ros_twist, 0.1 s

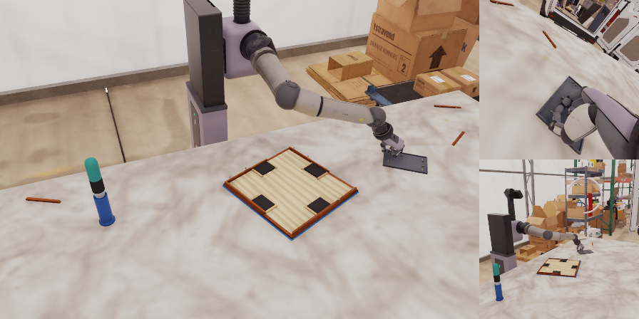R 409 -558 10, 7 26 -96, 82 -57 -9, 0, tips 15 34 90, 16 45 91, 6 38 53, -8 36 47. Base. Camera -500 -1507 914, 27 75 -61, 94 -34 0

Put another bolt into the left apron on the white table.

twist: {linear: {x: 0.000, y: 0.000, z: 0.000}, angular: {x: 0.00, y: 0.00, z: 0.00}}
gripper: {position: 0.000}
thumb: {thumb_x: 0.000, thumb_y: 0.000, thumb_z: 0.000}
index: {index_x: 0.000, index_y: 0.000, index_z: 0.000}
middle: {middle_x: 0.000, middle_y: 0.000, middle_z: 0.000}
ring: {ring_x: 0.000, ring_y: 0.000, ring_z: 0.000}
cmd_vel: {linear: {x: 0.000, y: 0.000}, angular: {z: 0.00}}
